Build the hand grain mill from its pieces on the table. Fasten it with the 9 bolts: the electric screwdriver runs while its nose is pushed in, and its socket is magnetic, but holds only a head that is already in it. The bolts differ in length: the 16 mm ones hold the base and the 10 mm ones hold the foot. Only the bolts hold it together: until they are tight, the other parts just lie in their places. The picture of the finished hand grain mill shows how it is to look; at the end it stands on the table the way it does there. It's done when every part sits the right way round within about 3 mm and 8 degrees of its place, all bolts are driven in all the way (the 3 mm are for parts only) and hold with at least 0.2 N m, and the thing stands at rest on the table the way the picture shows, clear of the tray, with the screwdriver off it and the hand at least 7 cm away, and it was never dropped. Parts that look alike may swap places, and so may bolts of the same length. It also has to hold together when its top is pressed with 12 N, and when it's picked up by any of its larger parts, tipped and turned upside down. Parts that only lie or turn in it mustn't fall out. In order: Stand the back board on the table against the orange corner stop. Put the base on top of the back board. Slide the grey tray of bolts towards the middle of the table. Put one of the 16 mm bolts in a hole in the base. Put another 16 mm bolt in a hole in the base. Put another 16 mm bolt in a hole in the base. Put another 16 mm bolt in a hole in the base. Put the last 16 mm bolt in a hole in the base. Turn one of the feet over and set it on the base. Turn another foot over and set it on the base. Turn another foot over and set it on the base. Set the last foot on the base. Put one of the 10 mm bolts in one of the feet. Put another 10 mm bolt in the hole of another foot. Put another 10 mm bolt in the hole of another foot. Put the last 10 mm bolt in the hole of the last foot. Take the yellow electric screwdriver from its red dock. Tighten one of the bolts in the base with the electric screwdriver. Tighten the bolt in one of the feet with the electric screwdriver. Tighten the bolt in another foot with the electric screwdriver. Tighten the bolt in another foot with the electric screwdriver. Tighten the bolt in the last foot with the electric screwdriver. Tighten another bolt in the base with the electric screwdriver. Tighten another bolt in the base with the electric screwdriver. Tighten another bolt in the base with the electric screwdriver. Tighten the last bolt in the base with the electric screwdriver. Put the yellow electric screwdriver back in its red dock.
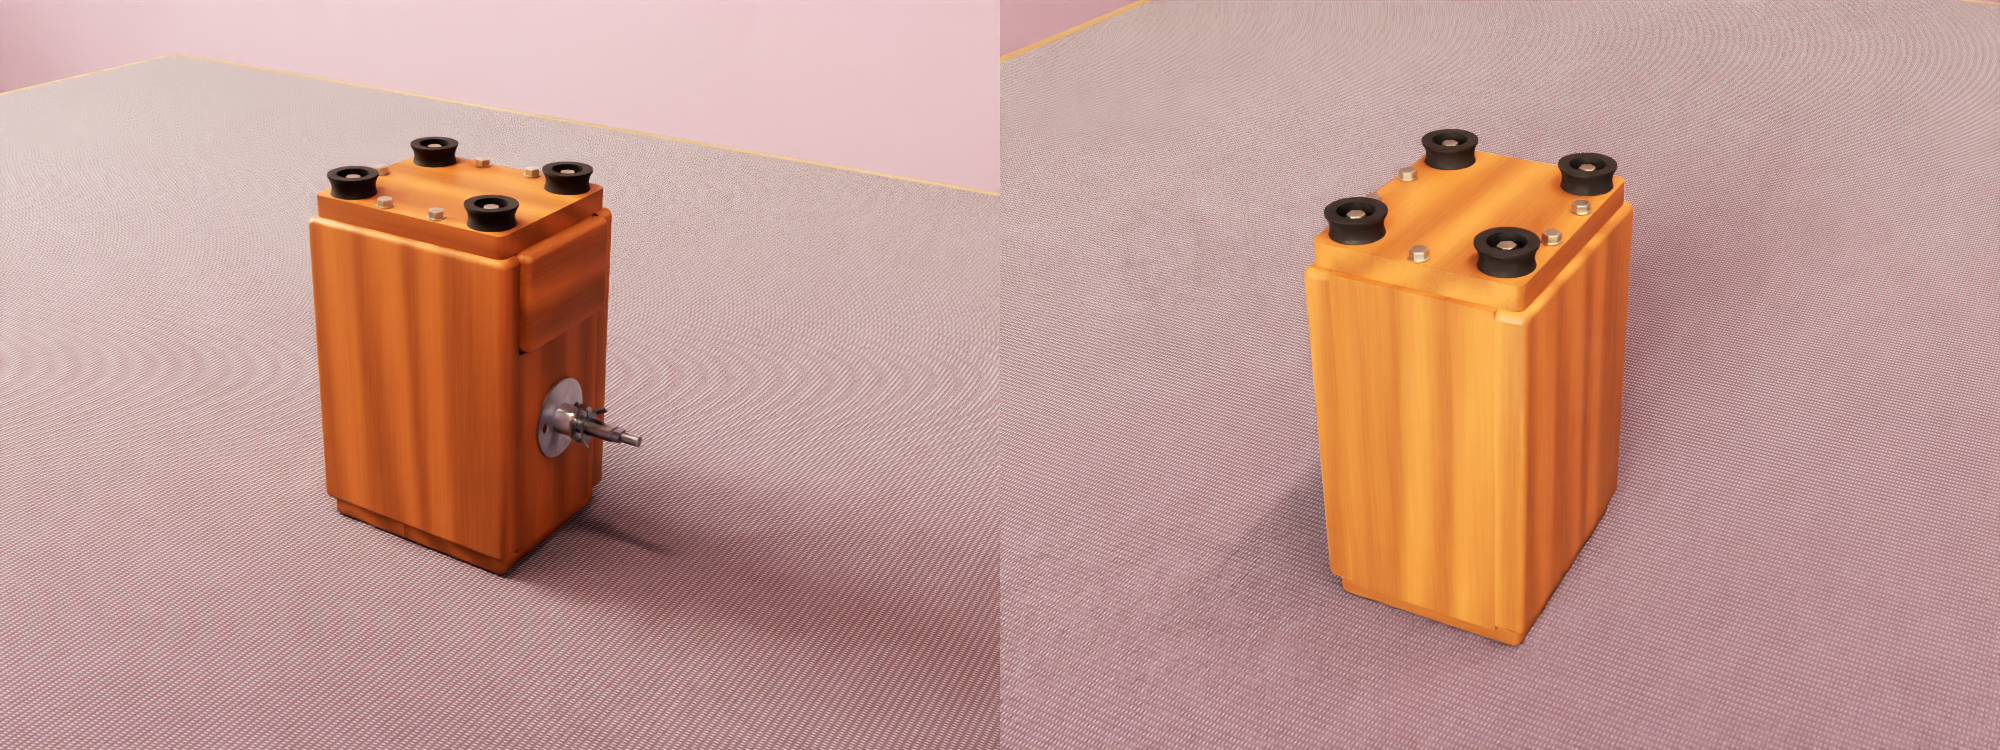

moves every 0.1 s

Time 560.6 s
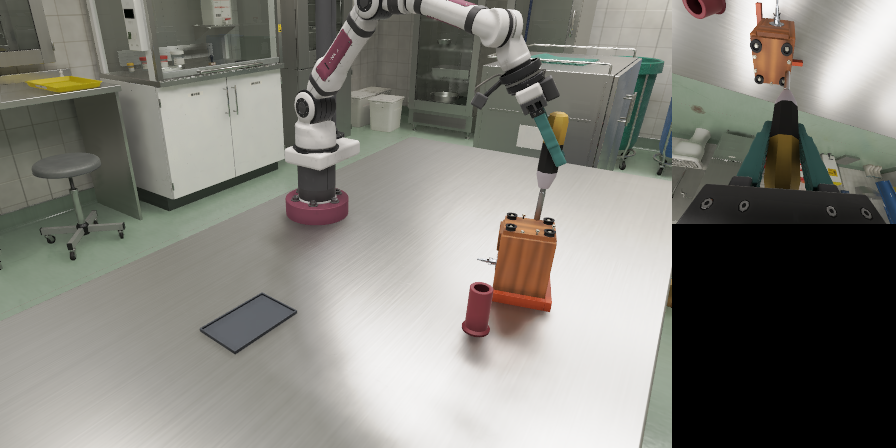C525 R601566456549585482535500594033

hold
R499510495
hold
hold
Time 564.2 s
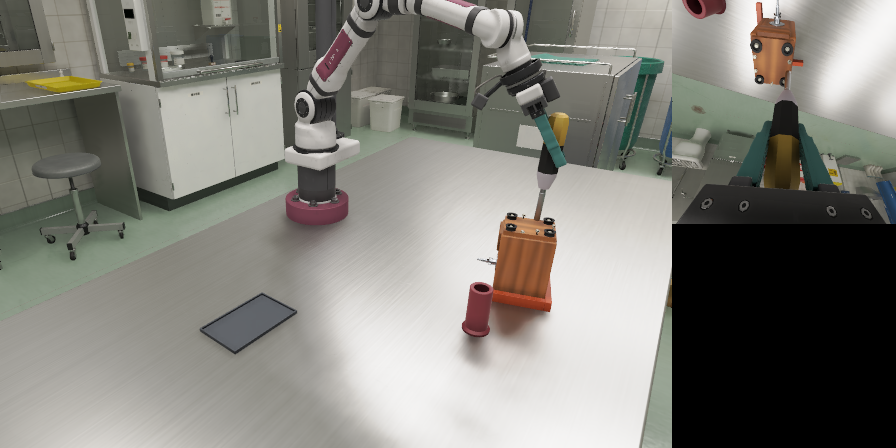C525 R601567455549585481535500594033

R501505500500500500500
R500502500
R500500500
R500498500
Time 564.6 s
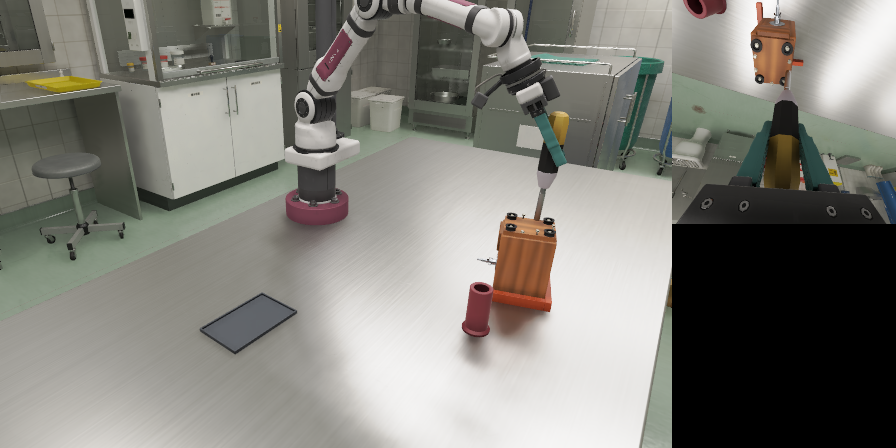C525 R601566455549585481535500594033

R500498500
R500498500
R500497500
R500496500
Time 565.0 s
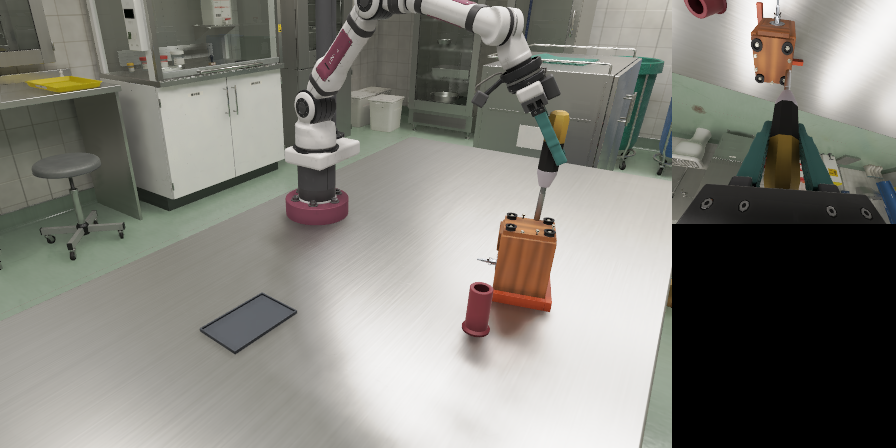C525 R601566455549585481535500594033

R499493500
R499491501
R500492500
R500492500
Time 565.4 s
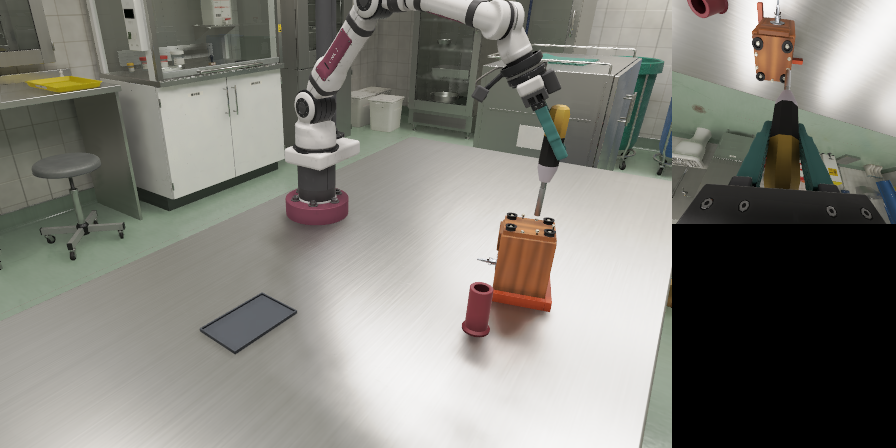C525 R601563455549585481535500594033

R498491501
R495490502
R489491504
R486493506
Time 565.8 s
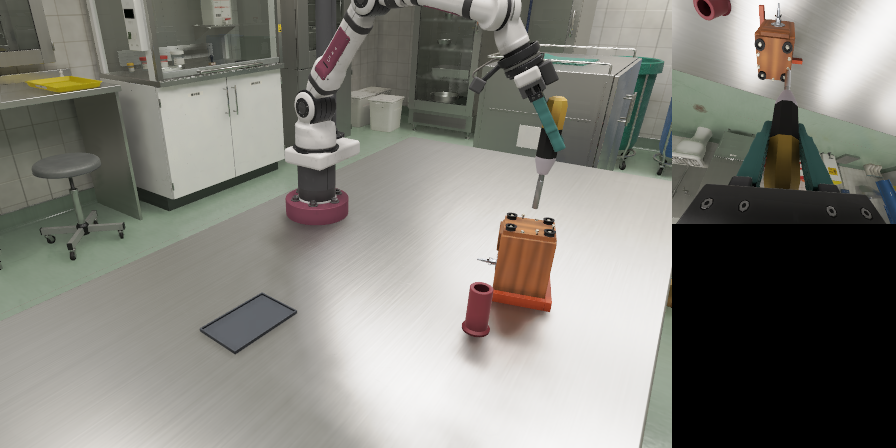C525 R598559456549585481535500594033

R489495504500500500500
R493497502
hold
R499498500
